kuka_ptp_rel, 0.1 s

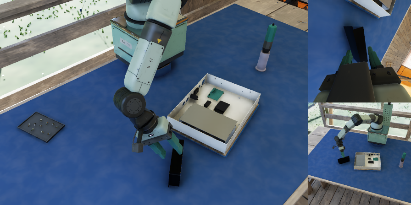R joints 25 64 -30 90 -100 -60 -50, 471 -331 87, 42 34 -84, 65 54 54, 50. Camera 876 -760 830, -55 49 -68, 67 74 0

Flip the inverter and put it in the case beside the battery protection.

PTP_REL {A1 -2.66, A2 0.01, A3 -1.94, A4 -0.43, A5 -2.41, A6 1.39, A7 3.71}
